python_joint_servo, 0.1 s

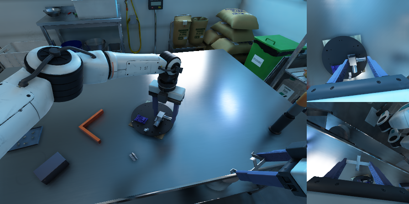R joints 88 89 -95 144 -103 61 19, 349 -247 893, 33 27 -90, -62 78 1, 88. L joints 91 0 -111 50 -76 75 29, 565 12 817, 0 0 -100, -34 -94 0, 74. Torso joints 330. Base. Head 7 44. Camera 151 10 1303, 71 9 -70, 13 -99 0
right.servo_j([1.528, 1.554, -1.656, 2.505, -1.803, 1.070, 0.325])
right.gripper.move(0.088)
left.servo_j([1.582, -0.009, -1.933, 0.881, -1.319, 1.302, 0.512])
left.gripper.move(0.074)
torso.move(0.330)
base.move(0.000, 0.000, 0.000)
head.move(0.125, 0.770)

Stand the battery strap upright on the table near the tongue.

right.servo_j([1.527, 1.539, -1.654, 2.502, -1.802, 1.076, 0.346])
right.gripper.move(0.078)
left.servo_j([1.585, -0.008, -1.932, 0.882, -1.318, 1.304, 0.512])
